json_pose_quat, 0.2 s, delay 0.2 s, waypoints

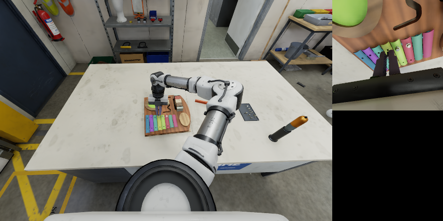R 710 46 61, -30 1 -95, -5 -100 0, 7. Base. Head 0 52. Camera 245 0 681, 62 0 -79, 0 -100 0
{"arm": {"position": [0.710, 0.046, 0.061], "rotation": [0.002, -0.988, 0.026, 0.154], "gripper": 0.007}, "base": [0.000, 0.000, 0.000], "head": [-0.001, 0.907]}

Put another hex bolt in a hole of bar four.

{"arm": {"position": [0.710, 0.046, 0.054], "rotation": [-0.002, -0.988, 0.029, 0.153], "gripper": 0.005}, "head": [-0.017, 0.907]}
